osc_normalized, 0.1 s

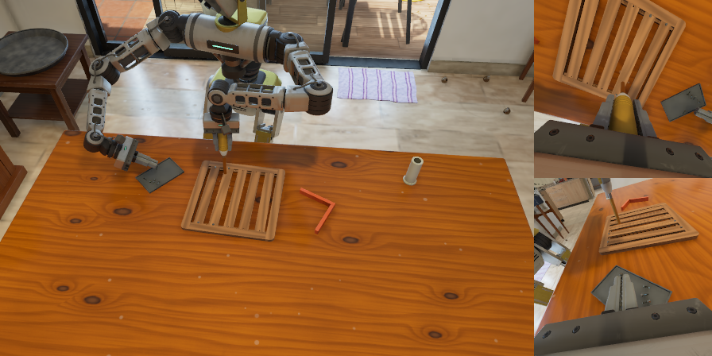R 457 -145 63, -23 85 -48, 97 26 0, 2. L 393 104 170, 10 1 -100, 34 -94 2, 31. Base. Camera 1267 555 1171, -61 -21 -77, -32 95 0

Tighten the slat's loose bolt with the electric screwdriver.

[0.000, 0.000, 0.000, 0.000, 0.000, 0.000, 1.00, -0.055, -0.010, -0.012, 0.000, 0.034, 0.000, 0.61, 0.000, 0.000, 0.000]
